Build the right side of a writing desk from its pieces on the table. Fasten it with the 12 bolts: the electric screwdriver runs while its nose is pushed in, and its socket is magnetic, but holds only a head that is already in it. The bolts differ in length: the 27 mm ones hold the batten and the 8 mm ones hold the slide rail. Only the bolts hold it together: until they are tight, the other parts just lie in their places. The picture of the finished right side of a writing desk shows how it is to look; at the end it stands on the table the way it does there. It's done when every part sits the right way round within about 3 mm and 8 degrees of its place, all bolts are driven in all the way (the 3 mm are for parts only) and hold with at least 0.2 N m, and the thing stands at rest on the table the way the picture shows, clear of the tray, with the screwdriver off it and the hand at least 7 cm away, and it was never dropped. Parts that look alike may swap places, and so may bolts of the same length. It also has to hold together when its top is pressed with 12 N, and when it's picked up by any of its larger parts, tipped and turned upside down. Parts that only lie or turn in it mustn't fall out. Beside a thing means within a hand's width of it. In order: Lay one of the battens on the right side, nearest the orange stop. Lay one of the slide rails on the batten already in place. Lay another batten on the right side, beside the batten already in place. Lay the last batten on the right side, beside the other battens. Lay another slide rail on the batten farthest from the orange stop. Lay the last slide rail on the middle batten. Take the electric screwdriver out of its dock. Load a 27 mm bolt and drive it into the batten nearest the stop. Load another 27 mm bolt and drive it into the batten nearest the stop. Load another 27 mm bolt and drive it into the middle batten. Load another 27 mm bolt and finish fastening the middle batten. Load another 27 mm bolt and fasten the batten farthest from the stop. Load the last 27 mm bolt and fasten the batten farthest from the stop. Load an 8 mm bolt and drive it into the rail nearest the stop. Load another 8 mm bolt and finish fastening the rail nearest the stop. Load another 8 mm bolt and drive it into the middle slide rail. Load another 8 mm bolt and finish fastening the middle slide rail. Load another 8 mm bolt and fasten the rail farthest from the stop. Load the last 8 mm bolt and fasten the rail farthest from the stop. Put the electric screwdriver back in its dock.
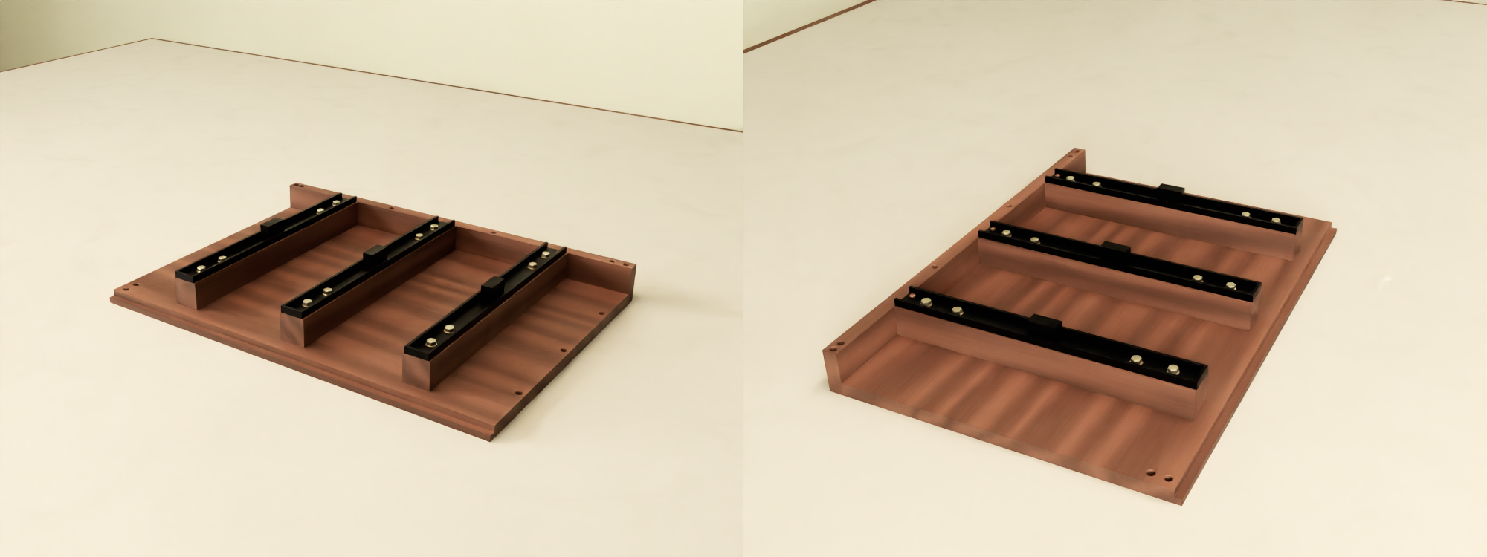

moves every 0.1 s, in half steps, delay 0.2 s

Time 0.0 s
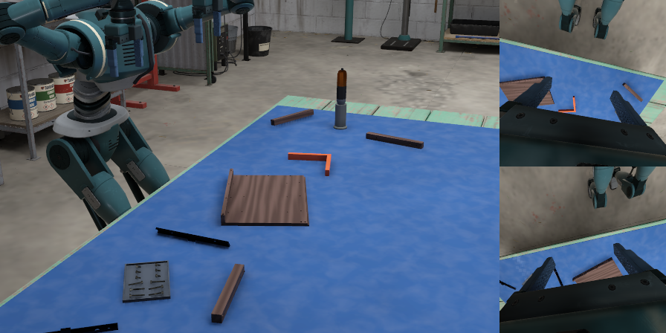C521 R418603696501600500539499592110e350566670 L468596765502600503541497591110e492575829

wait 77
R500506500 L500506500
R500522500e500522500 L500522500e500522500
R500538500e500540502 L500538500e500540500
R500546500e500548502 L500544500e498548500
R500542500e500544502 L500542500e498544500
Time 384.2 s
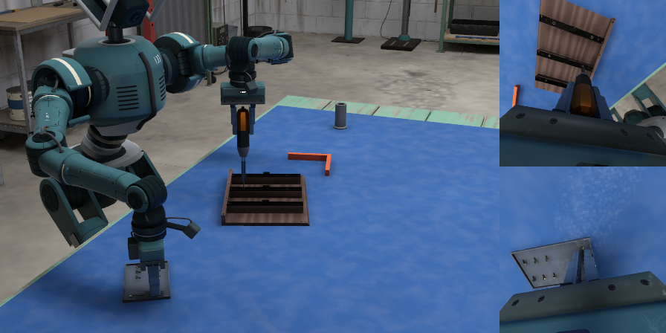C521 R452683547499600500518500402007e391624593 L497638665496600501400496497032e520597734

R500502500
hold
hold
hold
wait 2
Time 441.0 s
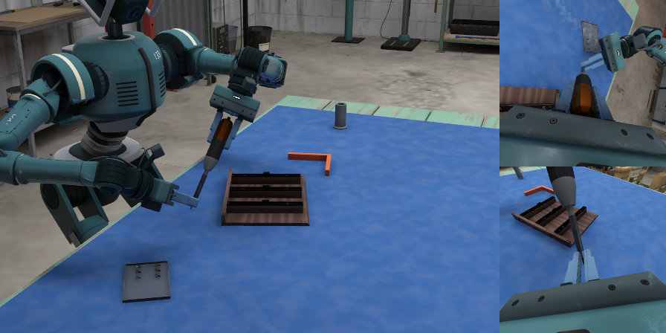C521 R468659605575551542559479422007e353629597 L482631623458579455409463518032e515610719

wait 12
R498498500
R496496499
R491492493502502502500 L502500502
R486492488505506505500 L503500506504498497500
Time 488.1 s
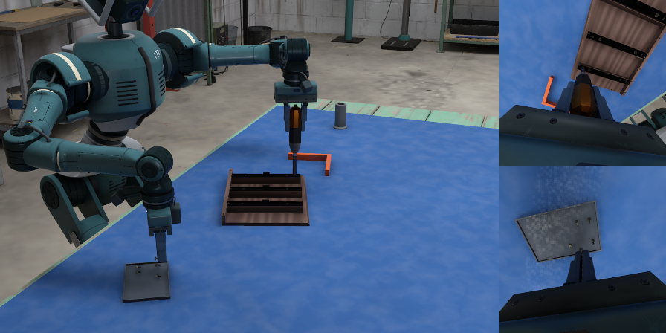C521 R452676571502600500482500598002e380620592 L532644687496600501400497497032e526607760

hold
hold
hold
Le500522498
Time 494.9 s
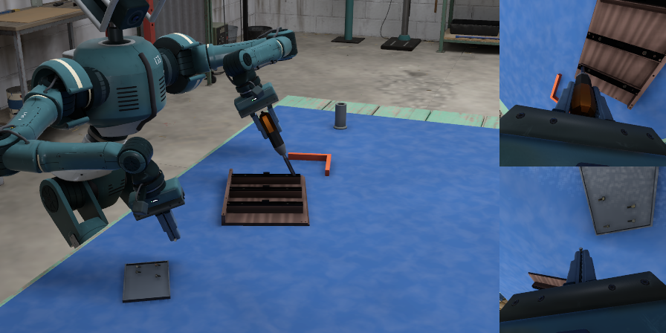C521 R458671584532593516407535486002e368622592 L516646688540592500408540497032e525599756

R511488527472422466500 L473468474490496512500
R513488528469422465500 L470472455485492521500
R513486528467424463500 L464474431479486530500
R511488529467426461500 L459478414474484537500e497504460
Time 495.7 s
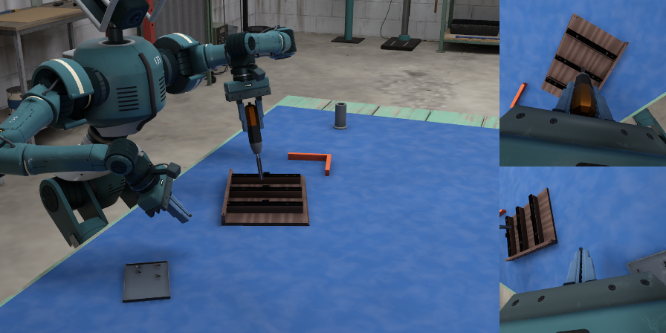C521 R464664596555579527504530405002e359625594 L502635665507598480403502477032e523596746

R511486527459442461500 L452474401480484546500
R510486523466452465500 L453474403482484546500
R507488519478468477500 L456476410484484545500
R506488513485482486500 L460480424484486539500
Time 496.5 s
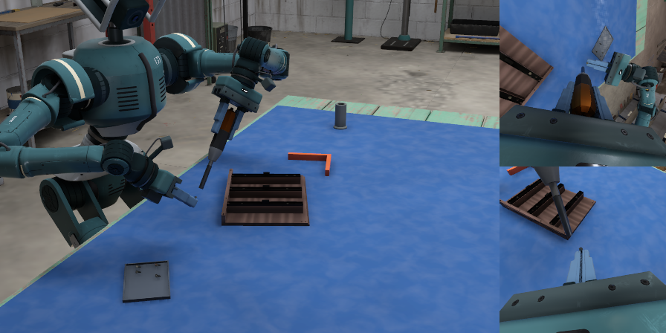C521 R468659605568566532558479421002e355627595 L484628629460579454427441464032e517606724

hold
R500500500
hold
hold
hold
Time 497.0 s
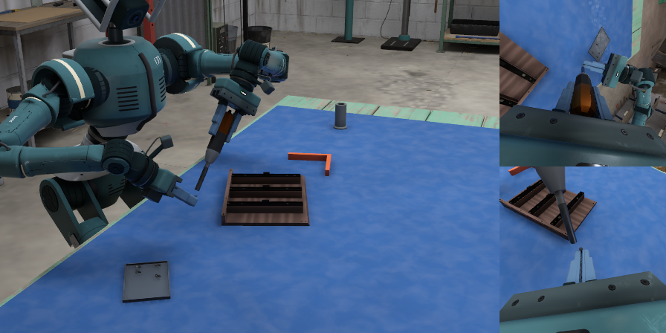C521 R468659605567566533559479422002e356627595 L483628627458578452429440464032e517608723

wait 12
L500498500
L501500496492514491500
L502502489482534481500
L504504487477550472500
L504504489471558464500
L501504492472554466500
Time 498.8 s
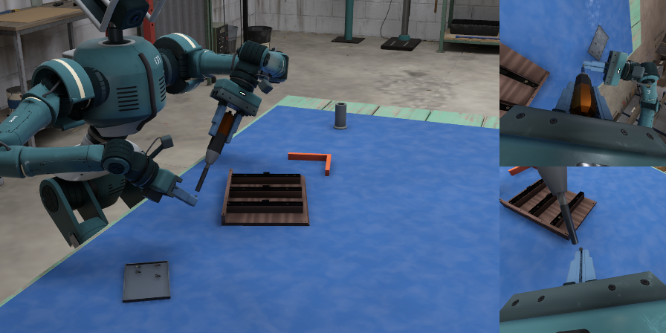C521 R468659605567566533559479422002e356627595 L483629626458578453421443477032e516608722

L497504494477546472500
R500498500 L497502494485528482500
L495500497
L496500499503492506500
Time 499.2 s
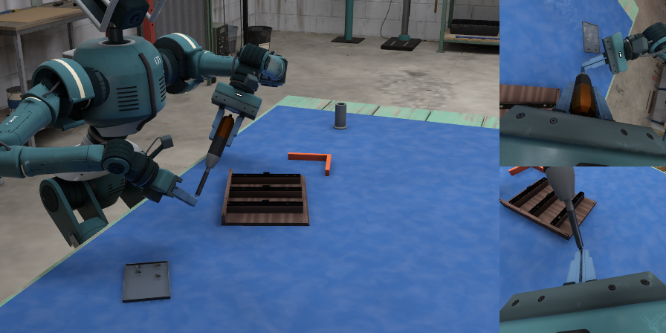C521 R468659605567566533559479422002e356627595 L483630623459579454409465522032e515610720

L495498497511478514500
L497498496519460525500
L498498498526444534500
L500498500529436540500
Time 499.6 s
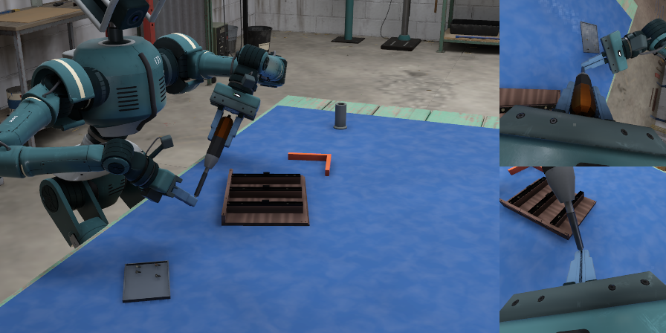C521 R468659605567567533559479422002e356627595 L483630623459579454409463518032e515610719

L500498500530434542500
L500500498532434541500
L502500498532430543500
L502500498534428545500
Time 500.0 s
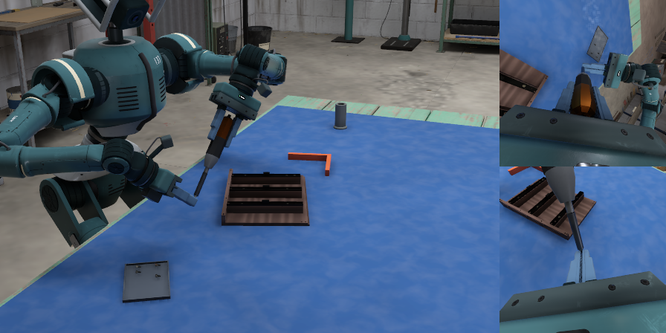C521 R468658605567566533559479422002e356627595 L482630623458577453426440468032e515608720

L502498498532432541500
L500498498521452527500
L500498500506480511500
hold
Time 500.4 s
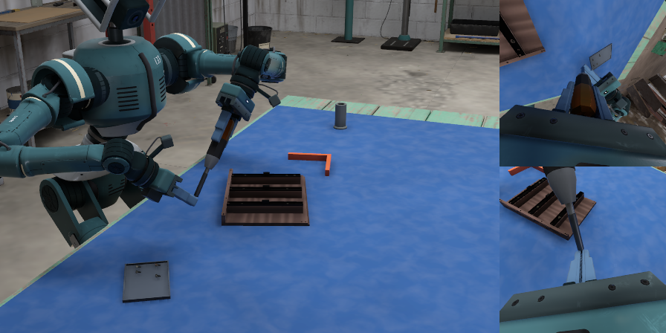C521 R468658605567566533559479422001e356627595 L482630624459577451476439424032e515607720

hold
hold
hold
L500498500490520488500
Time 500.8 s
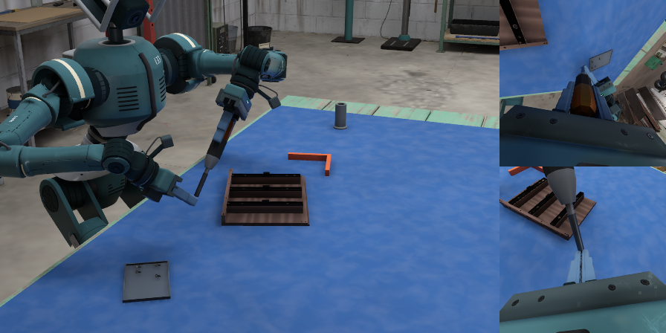C521 R468658605567566533559479422001e356627595 L482630624459577450486441420032e515607720

L500500500474548470500
L500500500464568458500
L500498500462576454500
L498498498461578452500
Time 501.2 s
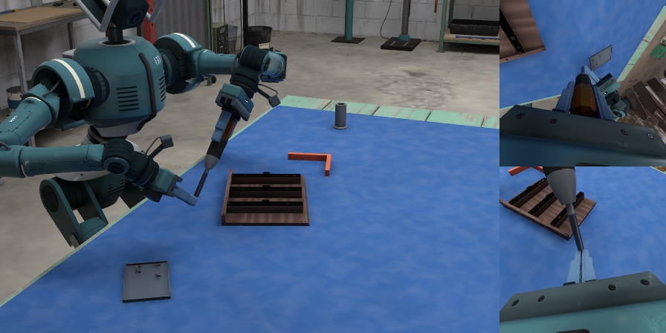C521 R468658605567566533559479422001e356627595 L482630624459577451466437430032e515607720

L498498498461578452500
L500500500461578452500
L500500500462574456500
L500500500475546472500
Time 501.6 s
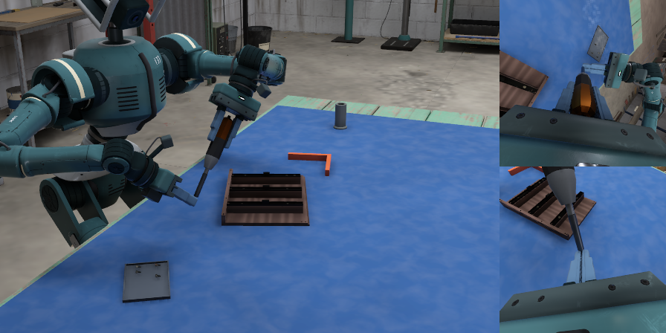C521 R468658605567566533559479422001e356627595 L482630623458578454417446484032e515609719

L500498500493508495500
L500498498503490506500
hold
hold
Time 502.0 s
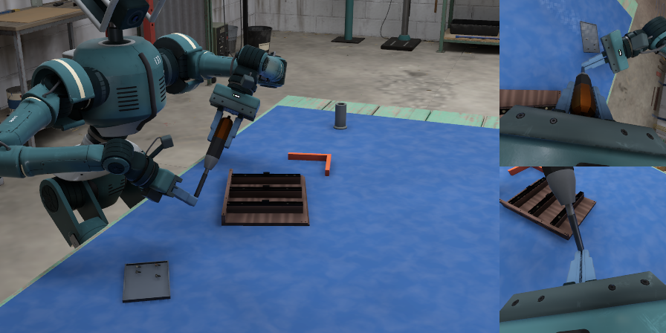C521 R468658605567566533559479422002e356627595 L483630623459579454409465521032e515610719

hold
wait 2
R500500500500500500514
R500500500500500500508
hold
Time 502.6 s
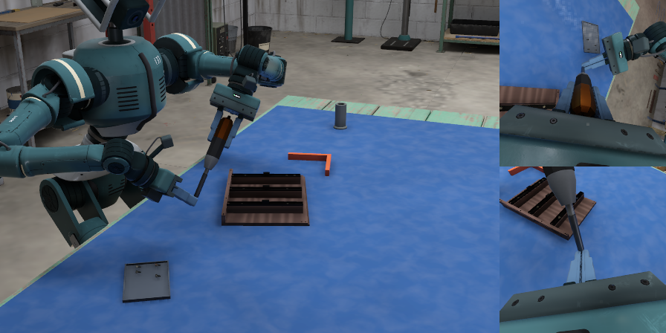C521 R468658605567566533559479422001e356627595 L483630623459579455409463518032e515610719

hold
hold
hold
hold
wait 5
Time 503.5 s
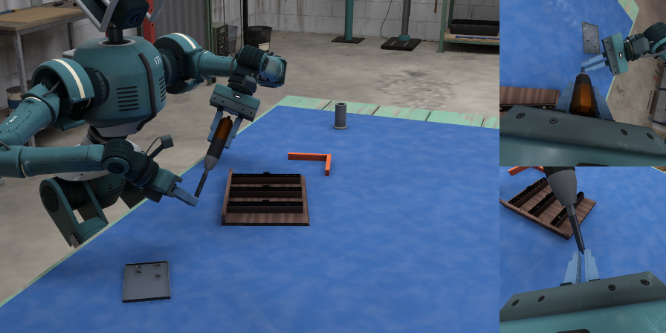C521 R468658605567566533559479422008e356627595 L483630622459579454409463518032e515610719

hold
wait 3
R498498500 L500498502
R496496499
R491494493502504502500 L501498508500500500500
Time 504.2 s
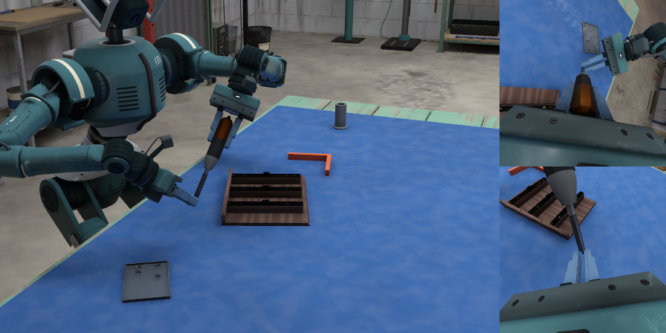C521 R468658605567566533559479422008e356627595 L483630622459579454409463518032e515610719

R486490490505508505500 L503498516504500499500
R487492484515520516500 L504502536509498494500
R488500478527534526500 L506504560514498489500
R489508471536548534500 L511506585518498487500
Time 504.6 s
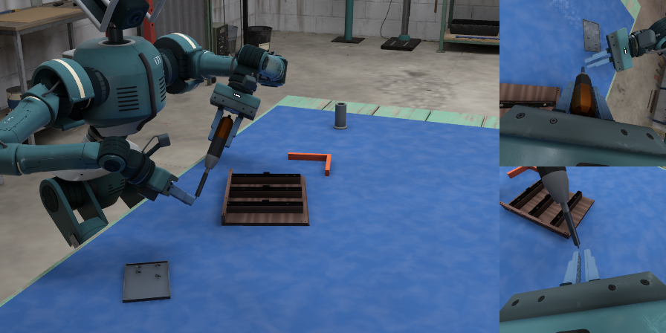C521 R466657603567568532555484418008e354626596 L483630625460580456408463517032e515610720

R489512470542560541500 L514506601524496484500
R489514470544566543500 L515506607526494483500e520468557
R490516467542570543500 L515506607526496483500
R492516467540572542500 L517508609527496483500
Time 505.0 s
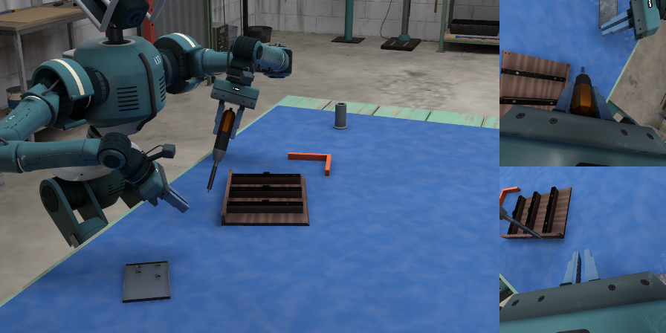C521 R463659597558576528519521404008e356625595 L485632644471590468404472509032e520606729

R492516467537574540500 L517508609527496483500
R488516468535576539500 L515506609526496483500
R489514470531578537500 L514506605526496483500
R490514467529580536500 L513508589522496484500
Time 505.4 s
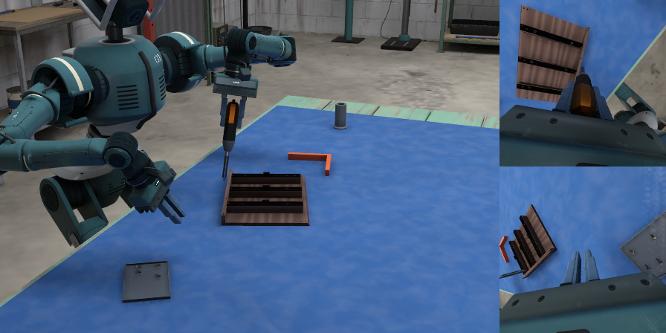C521 R461663589547585524457545422008e361623594 L489634668484598486401485502032e523601742

R490514465526580534500 L510510569518496487500
R490514465522582535500 L508512545513498494500
R492514467520584533500 L504512522508498497500
R492514465517586529500 L501510508
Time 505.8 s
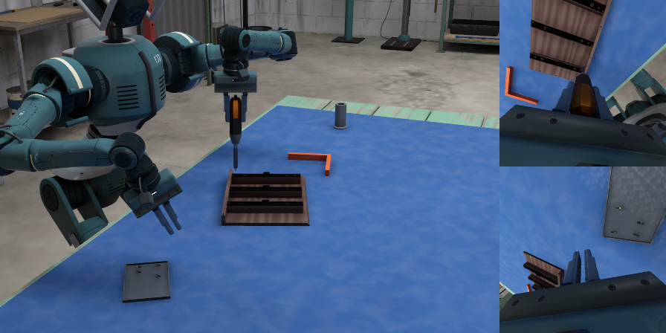C521 R458666582535592518412539473008e365622593 L492636686495600500400495497032e524598752

R490514465515586528500e526490496 L500506502
R490512467511588527500 Le499498504
R488512468506588525500
R489512470504588524500
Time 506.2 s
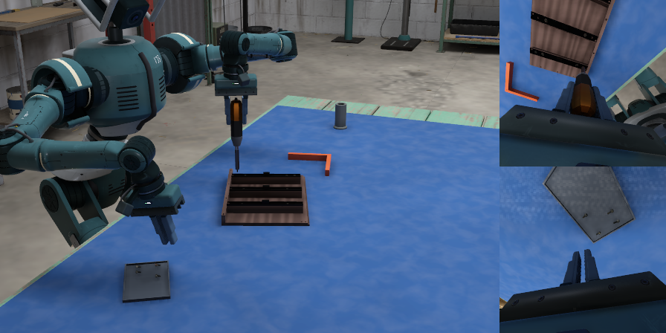C521 R455669575523597512409516539008e372621592 L492639688496600502400496497032e524600753

R490514467502588522500 L500500500
R491514471499580518500
R490516475499570516500
R493516483500550512500
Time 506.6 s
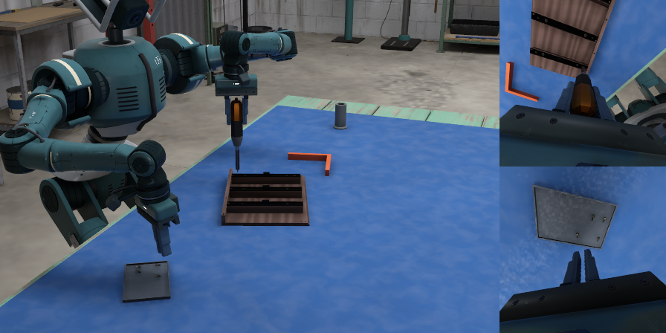C521 R453672568510599504451502587008e378621591 L492639688496600502400496496032e524599753

R496514490499528506500
R497512496498512502500
R500508498
hold
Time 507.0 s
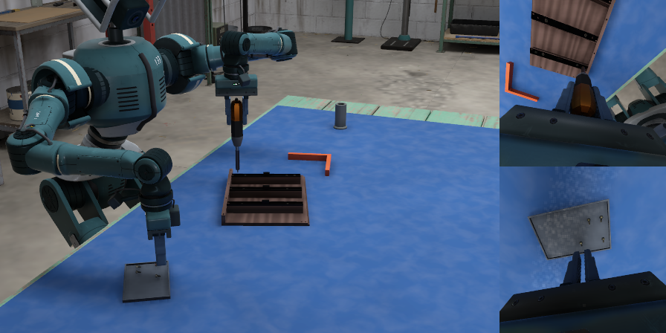C521 R452675566503600501482499598008e382621592 L492639688496600502400496497032e524599753

hold
hold
hold
hold
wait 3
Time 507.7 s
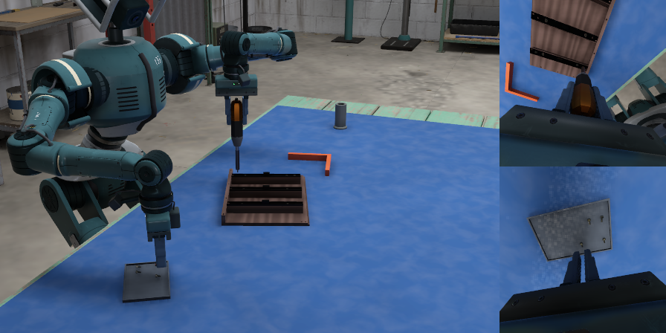C521 R452676565502600501482500598008e382622592 L492639688496600502400496497032e524599753

hold
hold
hold
hold
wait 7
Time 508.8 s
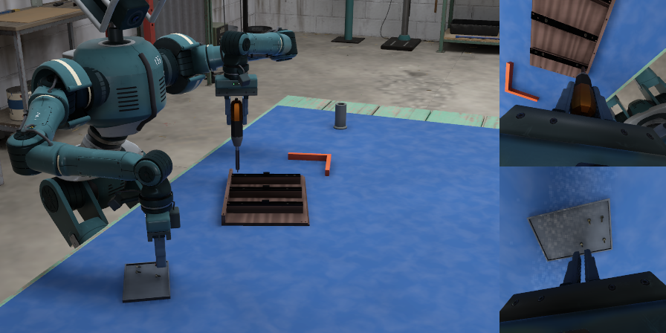C521 R452676565502600501482500598008e382622592 L492639688496600502400496497032e524599753

hold
hold
hold
hold
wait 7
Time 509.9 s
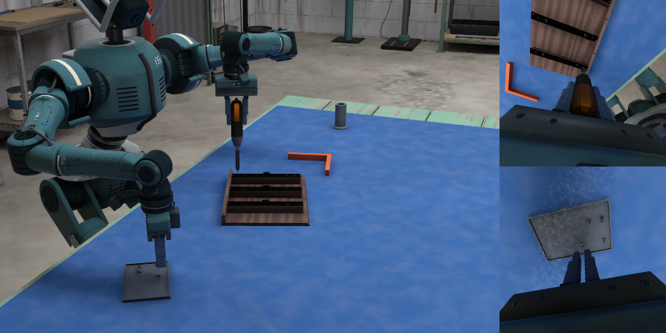C521 R452676565502600501482500598008e382622592 L492639688496600502400496497032e524599753

R500504500
R500512500 L498502502
R500520502500500502500 L499508504
R500526502 L500510502
R500526500 L500510500
R500520500 L500508500
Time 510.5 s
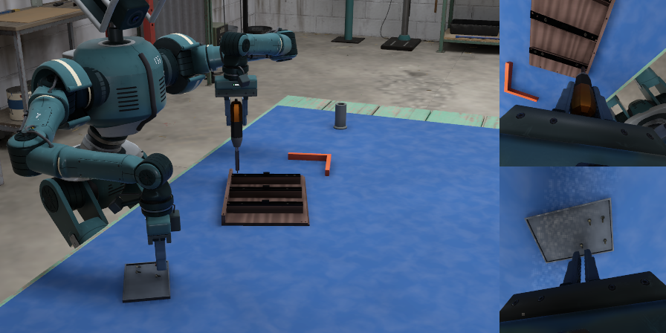C521 R452679565502600501482499598008e383623592 L492640689496600502400496497032e524599754

R502512500 L500504500
R502506500 L500502500
R502502500
hold
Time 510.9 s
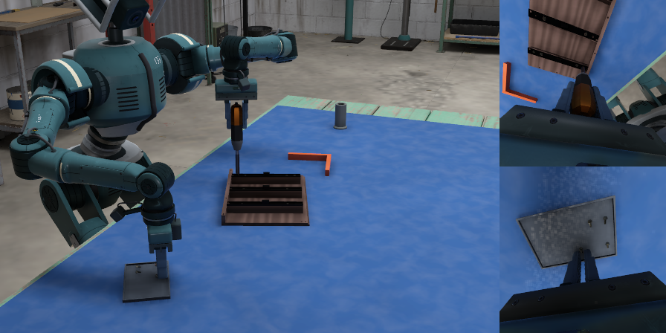C521 R452683565502600501482499598008e383624592 L492642689496600502400496497032e525601754

R500502500
R500504500
hold
hold
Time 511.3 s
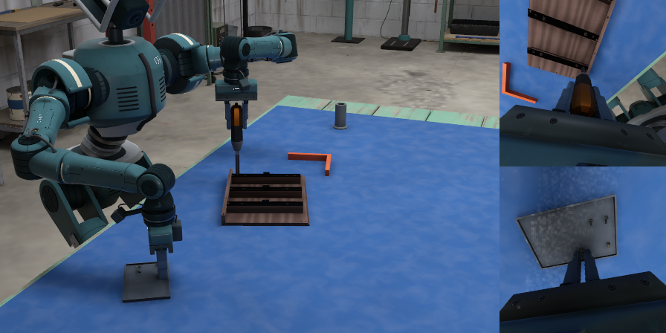C521 R453684565502600501482499598008e383625592 L492642689496600502400496497032e525601754

R500502500500500500492
hold
R500502502
hold
hold
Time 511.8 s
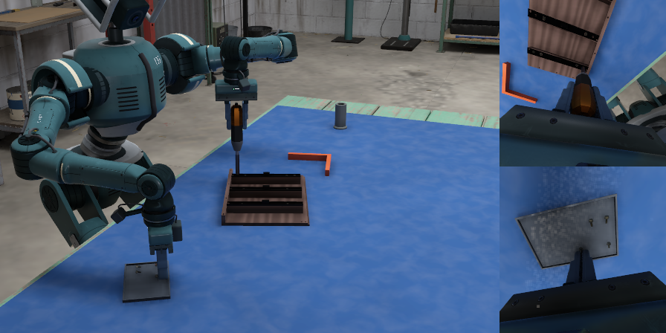C521 R453684565502600501482500598002e383625592 L492642689496600502400496497032e525601754

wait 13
R500498500
R500490500 L498498502
R500480500
R500470500 L498498502
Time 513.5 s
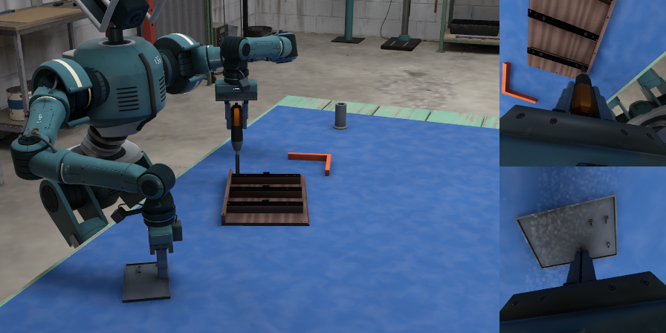C521 R453683565501600501482499598002e383625592 L492642689496600502400496497032e525601754

R500470498
R500476500 L498502500
R500486500
L498502502
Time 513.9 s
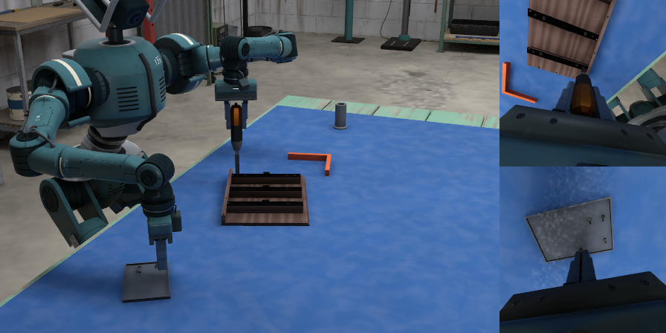C521 R453677565502600501482499598002e383623592 L492642689497600502400497497032e525601754

hold
hold
hold
hold
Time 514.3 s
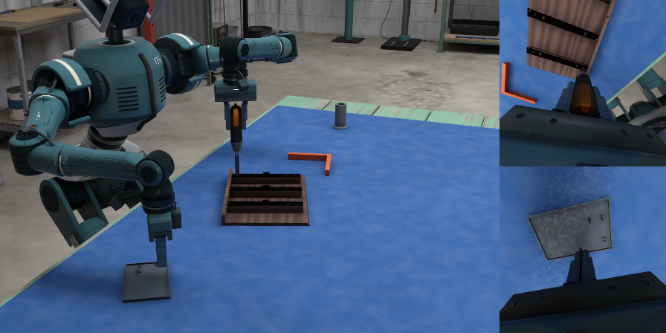C521 R453676565502600501482499598002e383622592 L492643689497600501400497497032e525601754

hold
hold
hold
hold
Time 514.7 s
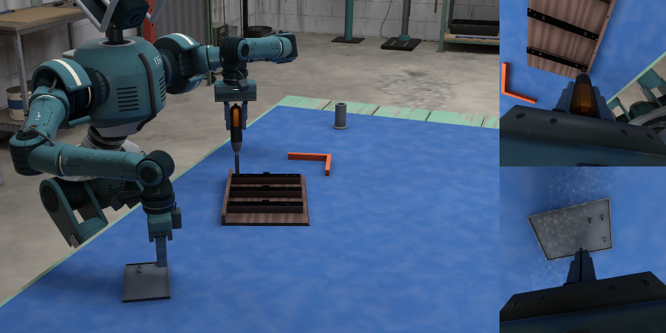C521 R453676565502600501482499598002e383622592 L492643689497600501400497497032e525601754

hold
L500502500
hold
hold
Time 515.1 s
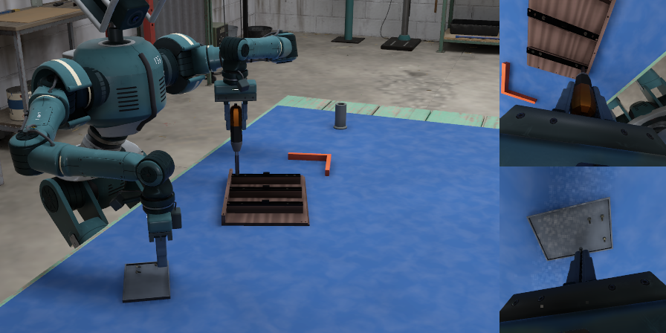C521 R453676565502600501482499598002e383622592 L492643689497600501400497497032e525601754

hold
hold
hold
Le501512496
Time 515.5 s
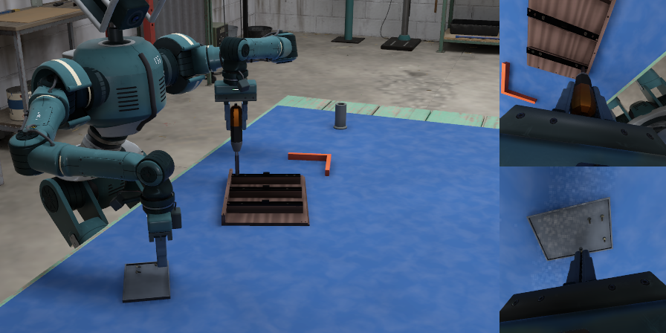C521 R453676565502600501482499598002e383622592 L492643689497600501400497496032e525601754

hold
L502500500
L506500497
L502500498
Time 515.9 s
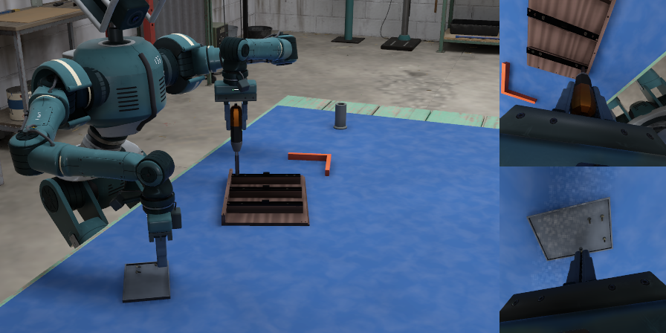C521 R453676565502600501482499598002e383622592 L492643689497600502400497497032e525602754

L494500499
L496500501
L505500503
L504498501
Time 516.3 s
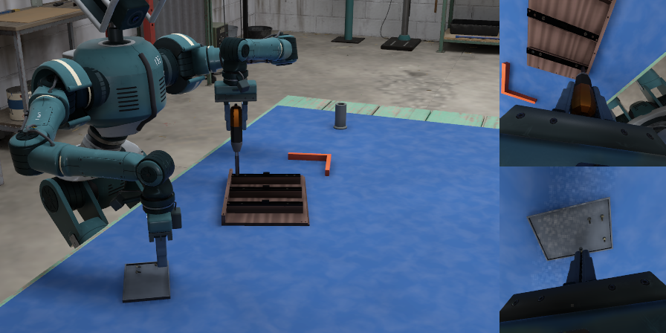C521 R453676565502600501482499598002e383622592 L492643689497600502400497496032e525602753

L497500496
L496500499
L501500506
L503500506
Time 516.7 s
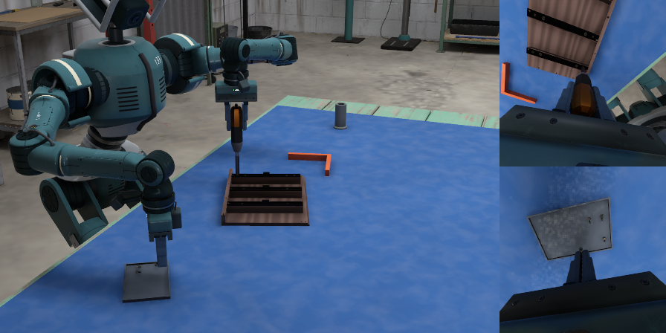C521 R453676565502600501482499598002e383622592 L492643688497600502400497496032e525603753

L500500500
hold
hold
hold
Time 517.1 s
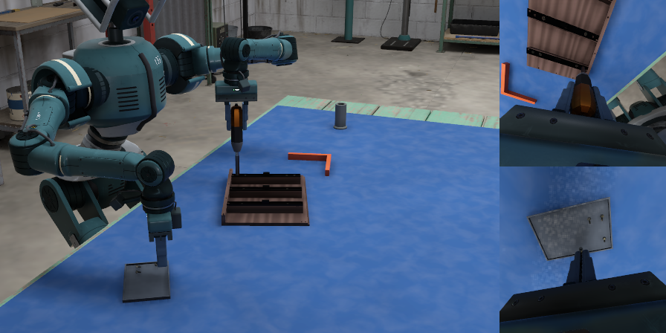C521 R453676565502600501482499598002e383622592 L492643689496600501400496497032e525603754

hold
L500500500e502532489
hold
L500504500
